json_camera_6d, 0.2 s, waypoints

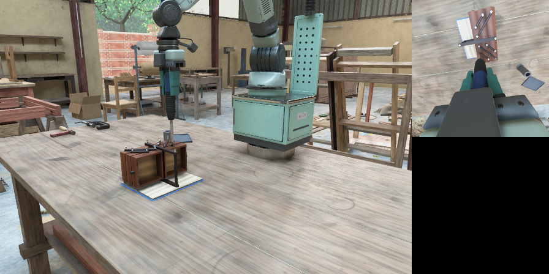R -110 -143 936, 1 97 26, -72 -17 67, 31. Camera 389, -1 -97 -26
{"arm": {"position": [-0.110, -0.143, 0.936], "rotation": [-0.694, 0.194, -0.693, -0.720, -0.167, 0.674], "gripper": 0.031}}

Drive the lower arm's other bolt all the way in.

{"arm": {"position": [-0.112, -0.144, 0.935], "rotation": [-0.521, 0.217, -0.826, -0.854, -0.124, 0.506], "gripper": 0.000}}
